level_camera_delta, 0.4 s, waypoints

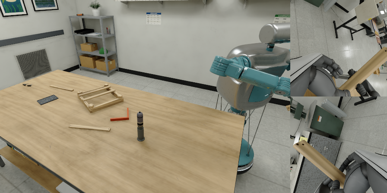R 837 433 720, 94 0 34, 24 71 -67, 13, tips 17 28 106, 17 66 107, 7 45 63. L 859 449 746, -93 4 -37, -28 -71 65, 40, tips 15 -19 124, 24 -75 125, 7 -75 125. Base. Camera 761, -1 49 87, 100 2 0

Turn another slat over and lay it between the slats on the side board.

R499500500500500500487t501506497i501493497m500500500 L500500500500500500501t500500500i500500500m500500500 B499498498
